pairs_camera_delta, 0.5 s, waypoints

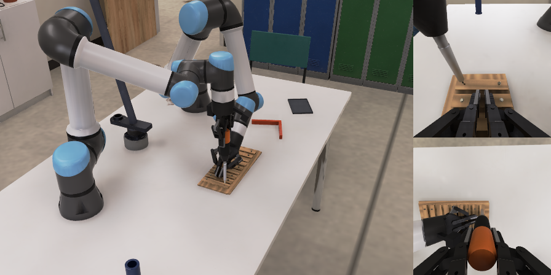R 60 1 1532, 5 86 50, -47 47 -75, 32. L 52 124 1670, -36 90 -24, -88 -24 42, 8. Camera 1013, -2 -85 -52

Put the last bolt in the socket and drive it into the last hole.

R: position x=-2 y=+7 z=+4 grip=-18 | L: position x=+0 y=+7 z=+3 rotation rx=+0.6 ry=-0.1 rz=-0.3 grip=+1
